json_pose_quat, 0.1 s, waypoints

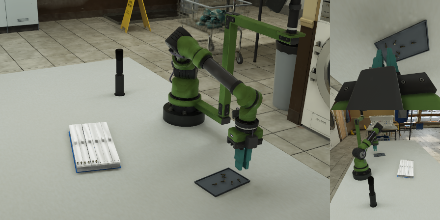R 101 490 823, 0 -1 -100, 99 -12 0, 12. Camera 950 1445 1538, -47 -79 -40, -87 50 3
{"arm": {"position": [0.101, 0.490, 0.823], "rotation": [0.003, 0.750, 0.662, -0.001], "gripper": 0.012}}

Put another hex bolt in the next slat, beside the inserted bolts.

{"arm": {"position": [0.101, 0.491, 0.822], "rotation": [0.007, 0.750, 0.661, -0.003]}}
